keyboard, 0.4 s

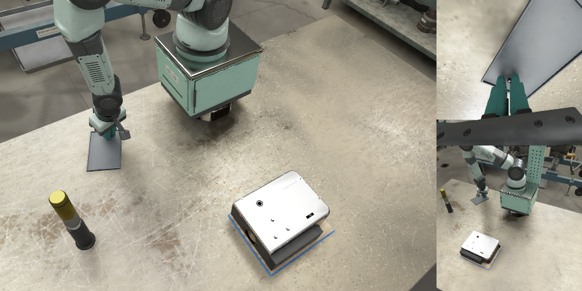R -279 810 638, -19 97 16, -63 0 -78, 10. Camera 829, 6 80 60, 100 -8 0

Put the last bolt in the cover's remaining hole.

> d7 f2 s6 k8 q1 l9
